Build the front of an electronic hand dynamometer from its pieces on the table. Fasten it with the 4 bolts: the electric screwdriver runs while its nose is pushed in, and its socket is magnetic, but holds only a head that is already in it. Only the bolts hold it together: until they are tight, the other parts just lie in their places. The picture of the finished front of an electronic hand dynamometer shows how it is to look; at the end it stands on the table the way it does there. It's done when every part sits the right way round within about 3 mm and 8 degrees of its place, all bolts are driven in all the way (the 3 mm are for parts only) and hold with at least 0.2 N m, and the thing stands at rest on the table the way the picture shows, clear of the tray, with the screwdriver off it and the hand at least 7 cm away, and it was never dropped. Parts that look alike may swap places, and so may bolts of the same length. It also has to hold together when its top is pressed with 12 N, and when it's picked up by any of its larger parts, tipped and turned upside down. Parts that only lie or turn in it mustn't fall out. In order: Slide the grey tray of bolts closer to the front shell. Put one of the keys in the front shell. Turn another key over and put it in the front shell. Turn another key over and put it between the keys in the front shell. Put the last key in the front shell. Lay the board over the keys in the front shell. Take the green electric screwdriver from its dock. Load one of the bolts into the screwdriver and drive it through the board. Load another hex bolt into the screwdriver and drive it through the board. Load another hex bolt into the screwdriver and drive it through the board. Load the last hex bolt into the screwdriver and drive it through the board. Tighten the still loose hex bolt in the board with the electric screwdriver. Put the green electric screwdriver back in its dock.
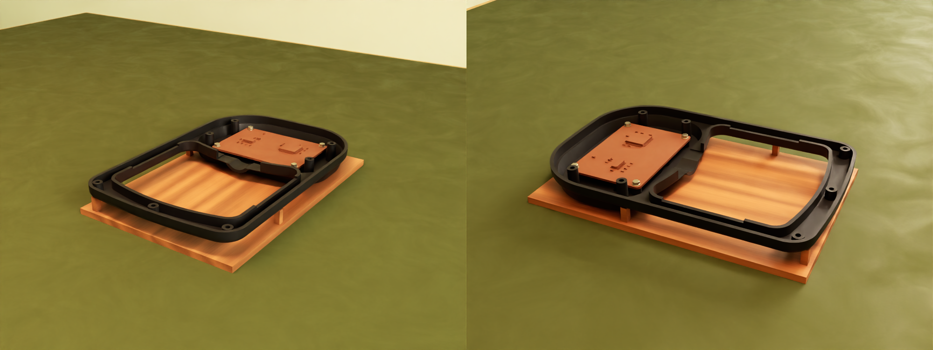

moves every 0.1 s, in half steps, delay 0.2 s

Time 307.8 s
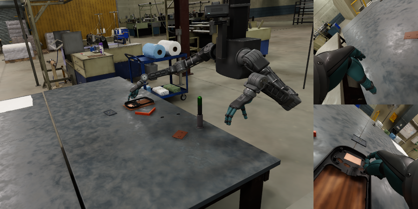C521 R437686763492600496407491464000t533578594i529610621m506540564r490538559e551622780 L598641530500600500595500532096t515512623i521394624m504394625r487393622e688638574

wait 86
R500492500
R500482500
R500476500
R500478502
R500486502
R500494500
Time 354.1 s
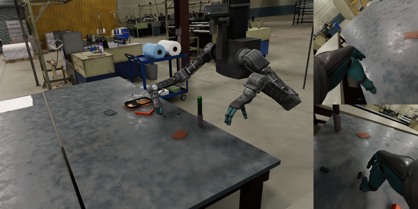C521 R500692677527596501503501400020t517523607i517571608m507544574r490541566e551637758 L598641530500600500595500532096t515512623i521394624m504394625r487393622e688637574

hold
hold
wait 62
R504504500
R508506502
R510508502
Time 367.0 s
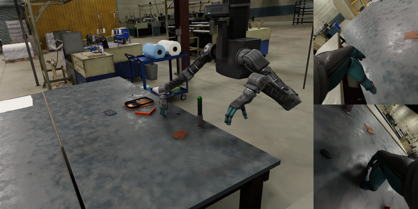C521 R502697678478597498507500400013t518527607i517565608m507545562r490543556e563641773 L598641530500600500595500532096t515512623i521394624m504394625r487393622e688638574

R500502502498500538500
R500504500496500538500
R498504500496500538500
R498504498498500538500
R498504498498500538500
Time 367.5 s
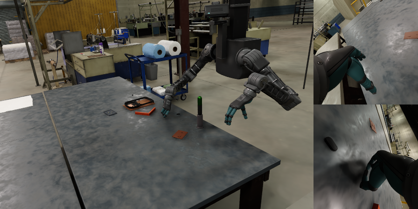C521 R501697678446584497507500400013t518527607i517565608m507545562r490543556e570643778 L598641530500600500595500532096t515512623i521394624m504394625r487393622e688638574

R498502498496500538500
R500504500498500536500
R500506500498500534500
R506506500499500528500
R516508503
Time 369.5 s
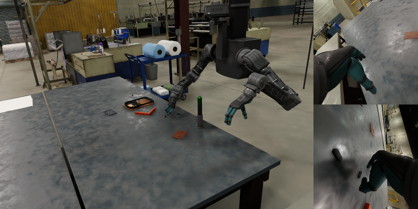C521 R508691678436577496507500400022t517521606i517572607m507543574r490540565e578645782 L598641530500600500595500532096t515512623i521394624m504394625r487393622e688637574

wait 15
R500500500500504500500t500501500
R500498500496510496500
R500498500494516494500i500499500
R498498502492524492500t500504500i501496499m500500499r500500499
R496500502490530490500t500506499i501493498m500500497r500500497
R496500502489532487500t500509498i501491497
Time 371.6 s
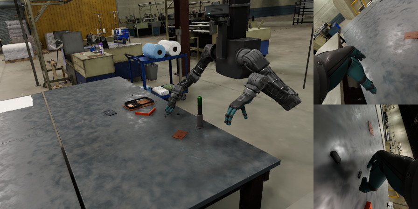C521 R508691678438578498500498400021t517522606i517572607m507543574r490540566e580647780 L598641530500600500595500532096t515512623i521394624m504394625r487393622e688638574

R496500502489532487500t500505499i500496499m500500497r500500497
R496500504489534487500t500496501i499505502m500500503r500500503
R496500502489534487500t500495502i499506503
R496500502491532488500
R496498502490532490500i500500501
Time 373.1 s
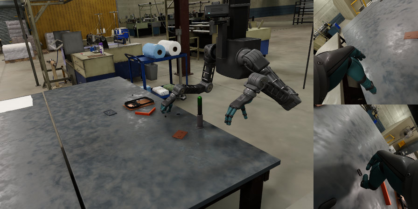C521 R506691681475596512421487440005t517533604i518561605m507543571r490540564e600663752 L598641530500600500595500532096t515512623i521394624m504394625r487393622e688637574

R498500504489532487500i499504502m499500503e482498495
R498500504489532487500i500500501e480498495
R496500504491532488500i500499500e480498495
R494500506490532490500t500501500e482498489
R496500506490530490500t500504499i500496498m500501499r500500499e489498487
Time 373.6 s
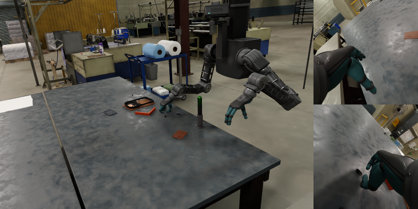C521 R506692682489599507406492468010t518529606i518565608m506543574r490540566e596663751 L598641530500600500595500532096t515512623i521394624m504394625r487393622e688638574

R498502504490526490500t500506498i501494497m501500497r500500497e488498491
R498502502494518492500t500507497i501493497e486498499
R500502502496510496500t500498501i500502501m500500502r500500502
Rm500500502
R502500500500502500500m500500502
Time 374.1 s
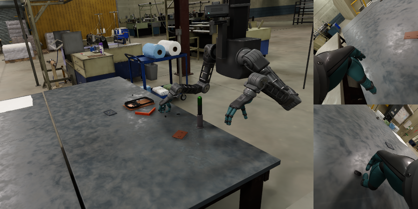C521 R505692683499600501400499492002t518535604i519559605m507543571r490540563e592663749 L598641530500600500595500532096t515512623i521394624m504394625r487393622e688638574

Rm500500501
hold
hold
hold
hold
hold
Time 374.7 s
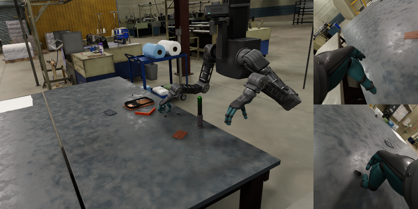C521 R505692683500600500400500494008t518531606i518564607m506543574r490540566e592663749 L598641530500600500595500532096t515512623i521394624m504394625r487393622e688638574

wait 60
R500502498500498500500
R500504494500496502500
R500506490500494504500
R500508490500492504500
R500510492498492504500
R500510494498492504500
R502510494500492504500
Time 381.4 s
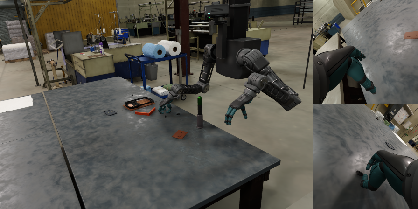C521 R505693682498600500400498491008t518531606i518564607m506543574r490540566e592663749 L598641530500600500595500532096t515512623i521394624m504394625r487393622e688638574

R502510494500494502500
R500510496
R500512500
R500510502
R500508500
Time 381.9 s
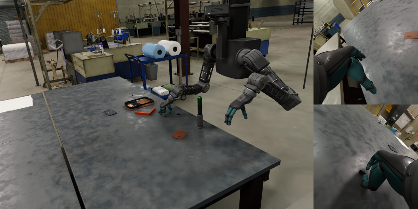C521 R505696680496600499401495485008t518531606i518564607m506543574r490540566e593663751 L598641530500600500595500532096t515512623i521394624m504394625r487393622e688638574

R500506500500500502500
R500506498
R500506500e496498506
R500504500
R498504500
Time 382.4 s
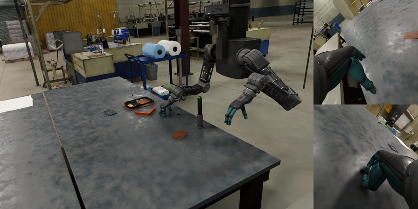C521 R505698680495600499401495485008t518531606i518564607m506543574r490540566e594663751 L598641530500600500595500532096t515512623i521394624m504394625r487393622e688638574

R500506500
R500500500
hold
Rt500499501
hold
hold
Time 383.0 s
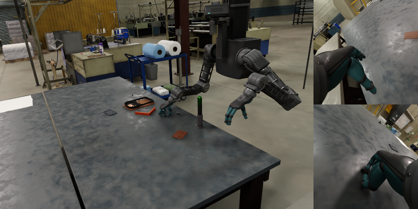C521 R505699680495600499401495485008t518530606i518564607m506543574r490540566e593662752 L598641530500600500595500532096t515512623i521394624m504394625r487393622e688638574

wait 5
Rt499500501
hold
R500502500
hold
Rt500502501i500498501
Rt500505500i500496501
Ri500495500
Ri500495500
R500502500t501500500
Rt500499499i500498499r500500499
Rt501501498i501497498m500500497r500500497
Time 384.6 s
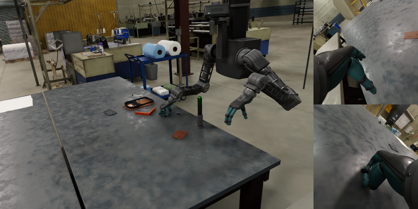C521 R505698680495600499401495485002t517534607i518559608m506543574r490540566e593662751 L598641530500600500595500532096t515512623i521394624m504394625r487393622e688638574

hold
Rt501504499i501496499m500500497r500500497
Rt500503500m500500497r500500497
Ri500496499m500500497
Rt500503499m500500497r500500497
Rm500500497r500501498
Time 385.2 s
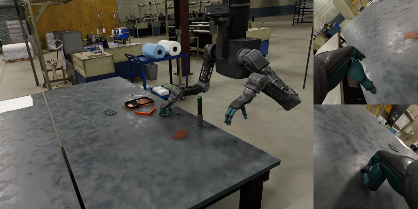C521 R505699680495600499401495485001t518534606i519558608m506543570r490541562e593662752 L598641530500600500595500532096t515512623i521394624m504394625r487393622e688638574

Rm500501498r500501498
Rr500501499
Rm500501499
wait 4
R502500500
R502496500
R502490500
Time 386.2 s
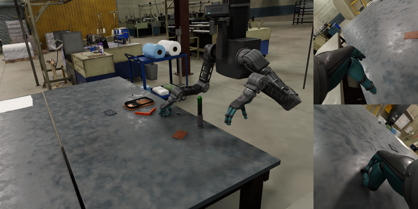C521 R505698680495600499401495485002t518535606i518557608m507544565r490542559e593662751 L598641530500600500595500532096t515512623i521394624m504394625r487393622e688638574

R500484500t500503499i501496498
R500476500t500504499i501495498m500500499r500501499
R500474500m500500498r500501498
R500482500
Rt501505498
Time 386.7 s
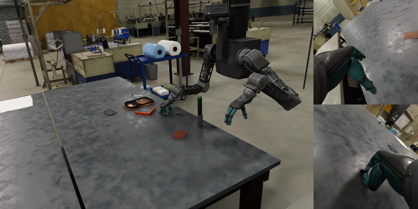C521 R505695680495600499401495485001t518535606i519557608m507544565r490542558e593662751 L598641530500600500595500532096t515512623i521394624m504394625r487393622e688638574

Rm500501499r500500499
hold
Rt500505498
hold
hold
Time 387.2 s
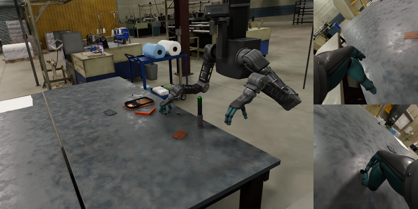C521 R505693680495600499401495485001t518535606i519556608m507545563r490543556e592662751 L598641530500600500595500532096t515512623i521394624m504394625r487393622e688638574

hold
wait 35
Rt501505497
hold
hold
hold
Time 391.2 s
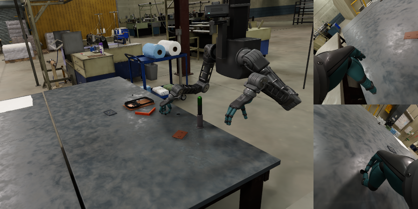C521 R505693680495600499401495485001t518535607i519556608m507545563r490543556e592662751 L598641530500600500595500532096t515512623i521394624m504394625r487393622e688638574

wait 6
Rt500505498
hold
hold
hold
hold
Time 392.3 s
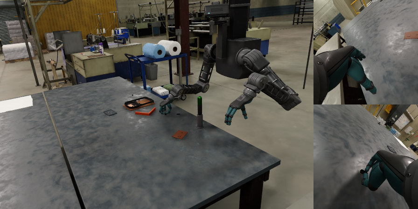C521 R505693680495600499401495485001t518535607i519556608m507545563r490543556e592662751 L598641530500600500595500532096t515512623i521394624m504394625r487393622e688638574

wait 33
R500496500
R498480502
R492462506502500500500
R471458525506500498500
R450464546510500496500
R435478563514500495500t501505497
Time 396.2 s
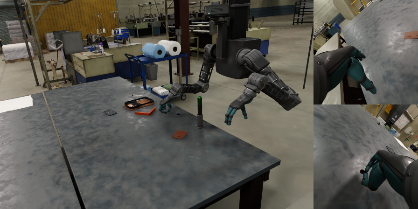C521 R505689680495600499401495485001t518535607i519556608m507545563r490543556e591662751 L598641530500600500595500532096t515512623i521394624m504394625r487393622e688638574

R429490569516500495500
R427496569518500497500
R425496567518500497500
R425496565518500497500
R425496565516502497500
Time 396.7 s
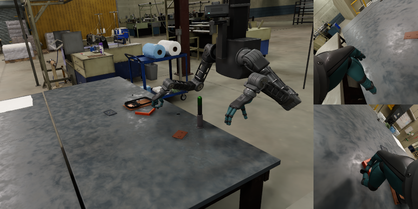C521 R489684696499599512401500484001t518535606i519556608m507545563r490543556e579658754 L598641530500600500595500532096t515512623i521394624m504394625r487393622e688638574

R427498565516500495500
R427498565516500495500
R425494565518500497500
R427492567518500497500
R429494567516500497500
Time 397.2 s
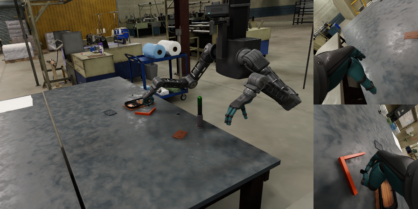C521 R470683713503596527401507485001t518535606i519556608m507545563r490543556e566650755 L598641530500600500595500532096t515512623i521394624m504394625r487393622e688638574

R431496567516500497500
R431498569518500497500
R431502565518500497500
R439516555514500499500t500504498
R452530542510500498500
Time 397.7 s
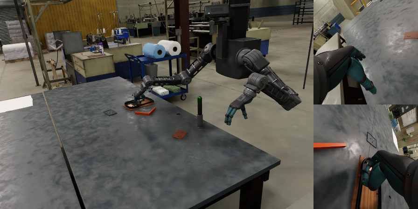C521 R451682732507591542402513487001t518535606i519556608m507545563r490543556e553641754 L598641530500600500595500532096t515512623i521394624m504394625r487393622e688638574

R475540525
R492536508t501505498
R500524500
Rt500505498
hold
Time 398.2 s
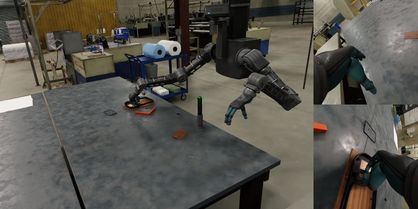C521 R441688742509587549402516488001t518535606i519556608m507545563r490543556e546634749 L598641530500600500595500532096t515512623i521394624m504394625r487393622e688638574

hold
hold
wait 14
Ri501495497
hold
hold
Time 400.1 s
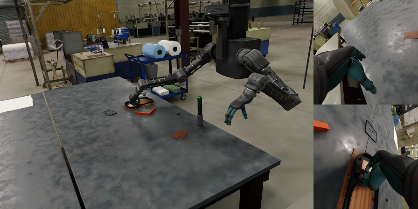C521 R441690742508587549402516488001t518535607i519556608m507545563r490543556e546634749 L598641530500600500595500532096t515512623i521394624m504394625r487393622e688638574

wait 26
R500502502
R500508504502502500500
R500512506502504502500
R498510502500504502500
R498510502500504500500
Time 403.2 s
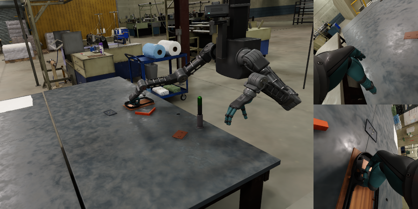C521 R441691742509587549402516489001t518535607i519556608m507545563r490543556e546634749 L598641530500600500595500532096t515512623i521394624m504394625r487393622e688638574

R498508500
R500506498
R500504498
R500504496
R500502496
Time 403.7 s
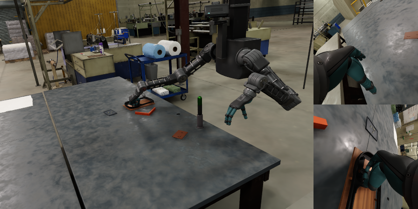C521 R441693742509587549402516491001t518535607i519556608m507545563r490543556e546633747 L598641530500600500595500532096t515512623i521394624m504394625r487393622e688638574

R500500494
R500502496
R500502496
R500502498
R500502500t501505497
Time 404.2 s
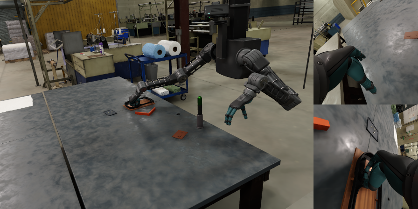C521 R441693741509587549402516491001t517535607i519556608m507545563r490543556e546634747 L598641530500600500595500532096t515512623i521394624m504394625r487393622e688638574

Ri500496498
hold
hold
hold
hold
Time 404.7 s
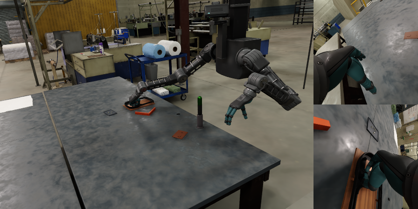C521 R441694741509587549402515491001t517534607i519556608m507545563r490543556e546634747 L598641530500600500595500532096t515512623i521394624m504394625r487393622e688638574

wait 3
Rt500502499i500498499
Rt500499500i500501500
Rt500497500i500503500
hold
hold
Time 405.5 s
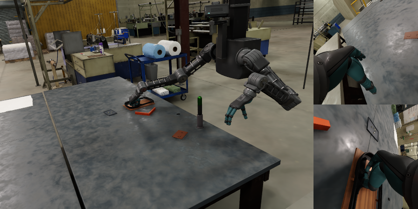C521 R441694741509587549402516491002t517534606i519556608m507545563r490543556e546634747 L598641530500600500595500532096t515512623i521394624m504394625r487393622e688638574

hold
hold
Rt500498500
hold
Rt500498501
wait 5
R502496500t500498501
R502490500
R500484500t500499500
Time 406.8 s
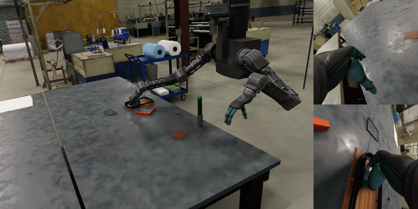C521 R441694741509587549402516491006t517532607i519559608m507545563r490543556e546633746 L598641530500600500595500532096t515512623i521394624m504394625r487393622e688638574

R498480500t500503499i499502500m500499505r500498504
R498478500m500498507r500497506
R500478500m500498507r500498507
R500486500m500500506r500500506
Rm500500504
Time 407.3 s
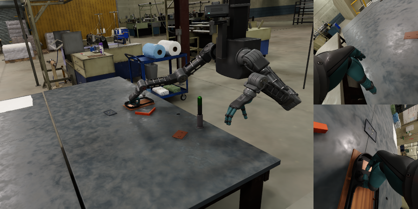C521 R441690741509587549402515491006t517531607i518560608m507544566r490541558e546634748 L598641530500600500595500532096t515512623i521394624m504394625r487393622e688638574

hold
R500500500m500500502
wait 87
R500496500
R498478500
R498460500
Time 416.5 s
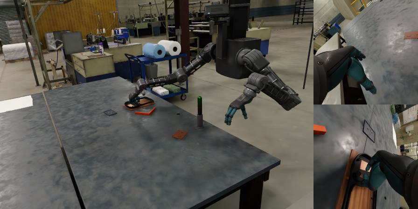C521 R441688741509587549402516491004t517533606i518561608m507543574r490541565e546633748 L598641530500600500595500532096t515512623i521394624m504394625r487393622e688638574

R498452500
R500460500
R500476500
hold
hold
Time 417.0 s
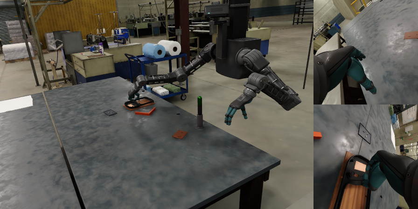C521 R441679741509587549402515491004t517533606i518561608m507543574r490541565e545633750 L598641530500600500595500532096t515512623i521394624m504394625r487393622e688638574

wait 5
Ri500501501
Rt504507500i499507507m499500499
Rt508519499i502519514m499500498r500499499
Rt511532494i505535513m500497494r500498496
Rt511535489i509538505m500497491r500498494
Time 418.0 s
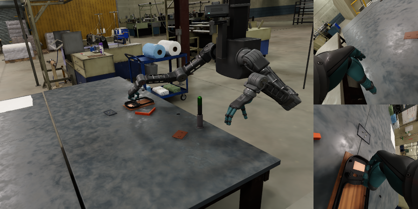C521 R441678741509587549402516491003t519537607i517566613m506543574r490541565e545632750 L598641530500600500595500532096t515512623i521394624m504394625r487393622e688638574

Rt507523491i507528499r500498495
Ri506513498
Rt502505497
Rt501505497
hold
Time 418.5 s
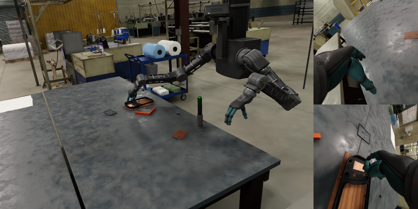C521 R441678741509587549402516491000t532574597i527610622m506540565r490538559e545632750 L598641530500600500595500532096t515512623i521394624m504394625r487393622e688638574

hold
hold
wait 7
R502502502496500502500e503500514
R506504506490500504500
R507508512484500505500
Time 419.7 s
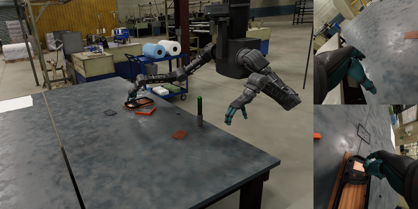C521 R441678741509587549402516491000t533578594i528610622m506540564r490538559e545632750 L598641530500600500595500532096t515512623i521394624m504394625r487393622e688638574

R511514517476498507500
R513514519471498511500
R515514519469498511500
R513514519467500510500
R513516519467500510500
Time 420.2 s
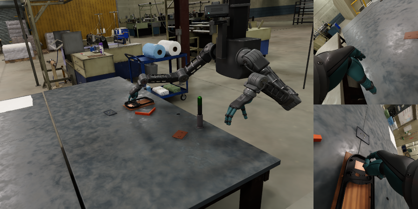C521 R443681743504594534401508488000t533578594i528610622m506540564r490538559e551637758 L598641530500600500595500532096t515512623i521394624m504394625r487393622e688637574

R513516521469500511500
R513514519471498511500
R509512514478498509500
R506510510484500505500
R504506506490500504500
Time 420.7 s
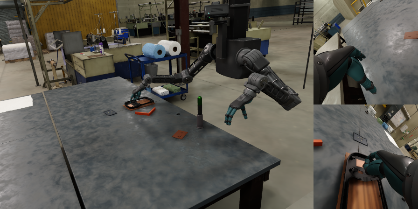C521 R446685747494600507401495487000t533578594i528610622m506540564r490538559e561642767 L598641530500600500595500532096t515512623i521394624m504394625r487393622e688637574

hold
hold
hold
hold
hold
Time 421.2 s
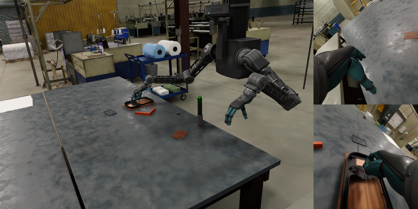C521 R447686749491600499401491487000t533578594i528610622m506540564r490538559e564644769 L598641530500600500595500532096t515512623i521394624m504394625r487393622e688637574

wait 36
R510504500
R524512499
R536516500
R538518500500500498500
R532516500
